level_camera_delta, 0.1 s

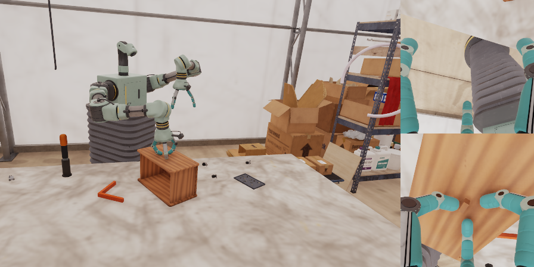R -134 525 1221, 11 99 12, -75 16 -64, 35, tips 0 -21 133, 25 14 133, -23 14 133. L -96 344 1567, 0 100 0, -48 0 -88, 142, tips 0 82 147, 71 -41 147, -71 -41 147. Base. Camera 705, 2 31 95, 100 -6 0

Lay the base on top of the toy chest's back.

R512466495496500504496t500499500i496498500m504498500 L500500500 B500500500
